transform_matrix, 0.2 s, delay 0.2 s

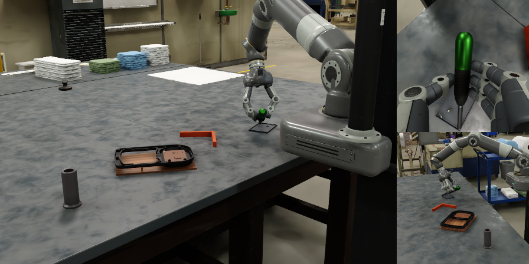R 562 -262 80, -38 28 -88, 71 70 -8, 24, tips 0 -26 175, 30 22 178, 0 22 178, -30 21 178. Base. Camera -533 1065 542, 70 -64 -30, -68 -73 -1
matrix: -0.598 0.706 -0.380 0.562 0.651 0.704 0.283 -0.262 0.468 -0.078 -0.880 0.080; gripper: 0.024; thumb: 0.000 -0.026 0.175; index: 0.030 0.022 0.178; middle: 0.000 0.022 0.178; ring: -0.030 0.021 0.178
base: 0.000 0.000 0.000

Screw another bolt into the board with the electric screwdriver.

matrix: -0.611 0.694 -0.382 0.558 0.652 0.714 0.256 -0.259 0.450 -0.092 -0.888 0.078; gripper: 0.009; thumb: 0.000 -0.004 0.167; index: 0.030 0.008 0.173; middle: 0.000 0.010 0.174; ring: -0.030 0.009 0.174
